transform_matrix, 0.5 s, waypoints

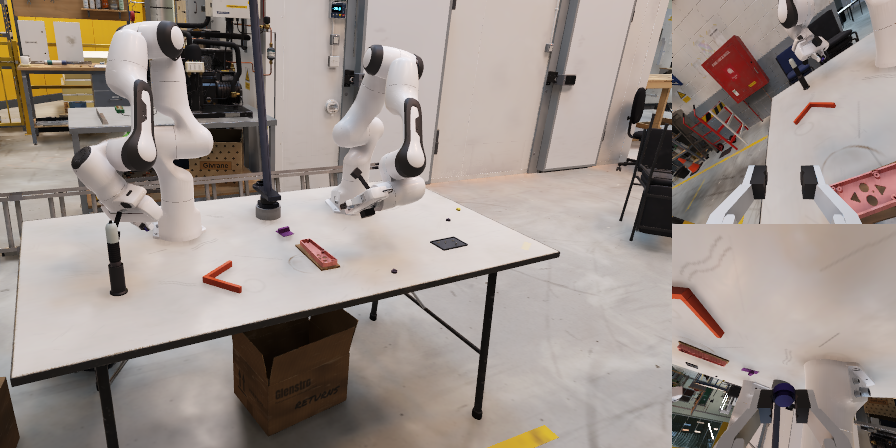R 284 -504 139, -13 53 -84, -81 -54 -22, 18. L 501 66 209, -1 -100 -9, -83 6 -55, 28. Camera 1811 -701 746, -81 45 -37, 47 88 5
right matrix: 0.570 -0.811 -0.128 0.284 -0.650 -0.541 0.534 -0.504 -0.503 -0.221 -0.836 0.139; gripper: 0.018
left matrix: -0.551 -0.834 -0.007 0.501 -0.073 0.057 -0.996 0.066 0.831 -0.548 -0.092 0.209; gripper: 0.028

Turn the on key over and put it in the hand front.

right matrix: 0.042 -0.992 -0.123 0.362 -0.604 -0.123 0.787 -0.333 -0.796 0.042 -0.604 0.164; gripper: 0.000
left matrix: -0.500 -0.866 -0.004 0.505 0.004 0.002 -1.000 0.068 0.866 -0.500 0.003 0.215
